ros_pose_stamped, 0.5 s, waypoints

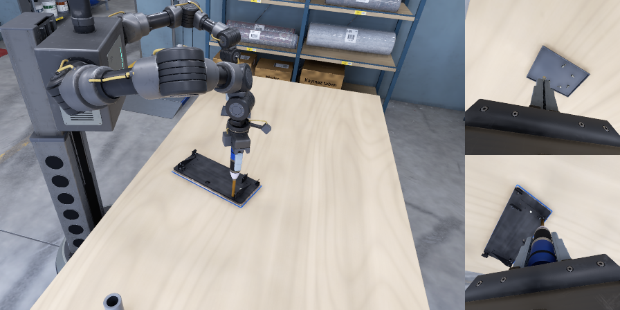R 525 -281 926, 0 0 -100, 17 -99 0, 35. L 556 352 840, 1 -8 -100, 99 10 0, 2. Base. Camera 402 -1124 1575, 11 80 -59, 99 -9 6
right_pose: {position: {x: 0.5254, y: -0.2812, z: 0.9264}, orientation: {x: 0.996, y: 0.084, z: 0.000, w: 0.001}}
right_gripper: {position: 0.0355}
left_pose: {position: {x: 0.5563, y: 0.3520, z: 0.8397}, orientation: {x: 0.670, y: 0.741, z: -0.026, w: 0.029}}
left_gripper: {position: 0.0016}
base: {forward: 0.0000, left: 0.0000, turn_left: 0.000}

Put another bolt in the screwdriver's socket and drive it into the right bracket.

right_pose: {position: {x: 0.5249, y: -0.2818, z: 0.9219}, orientation: {x: 0.996, y: 0.084, z: -0.001, w: 0.000}}
right_gripper: {position: 0.0255}
left_pose: {position: {x: 0.5382, y: 0.2760, z: 0.8460}, orientation: {x: 0.886, y: 0.423, z: -0.074, w: 0.175}}
left_gripper: {position: 0.0000}
